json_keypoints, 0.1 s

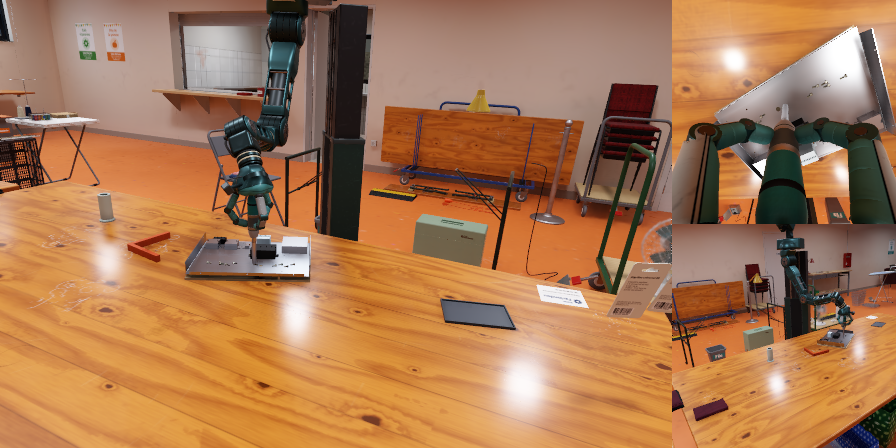R 198 472 121, -1 1 -100, 36 -93 -2, 24, tips 0 -21 136, 19 11 136, -16 9 136. Base. Camera 199 1485 494, -19 -92 -34, -98 19 5
{"arm": {"points": [199.9, 469.9, 240.8, 190.3, 492.0, 121.2, 206.1, 451.1, 120.5], "thumb": [0.0, -20.8, 136.1], "index": [18.6, 10.8, 136.1], "middle": [-15.8, 9.2, 136.0]}, "base": [0.0, 0.0, 0.000]}

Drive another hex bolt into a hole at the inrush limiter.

{"arm": {"points": [199.9, 470.0, 241.9, 193.1, 485.2, 122.2, 203.6, 458.2, 121.6], "thumb": [0.0, -5.8, 125.1], "index": [-1.4, -1.2, 120.1], "middle": [0.1, -3.8, 122.0]}, "base": [-0.1, 0.0, 0.000]}
